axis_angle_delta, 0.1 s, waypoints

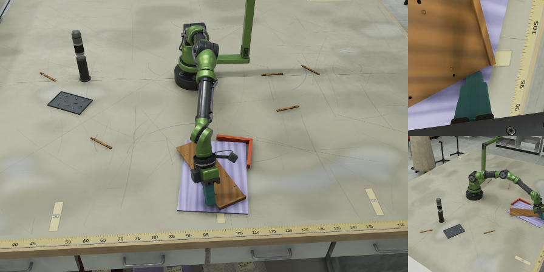R 679 10 22, 41 11 -90, 86 26 43, 0. Camera 1506 -97 1079, -73 7 -68, 8 100 2

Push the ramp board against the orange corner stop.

position: -0.4 0.0 1.9; rotation: 0.84 0.49 -0.24 1.3
